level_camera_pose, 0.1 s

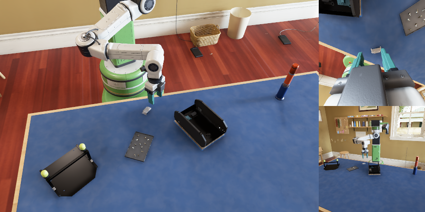R -20 933 870, 1 100 0, -62 0 -78, 53. Base. Camera 1819, 0 75 66, 100 0 0
R495733467501600500438500422053 B500500500

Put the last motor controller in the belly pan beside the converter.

R489733469500600501440500420055
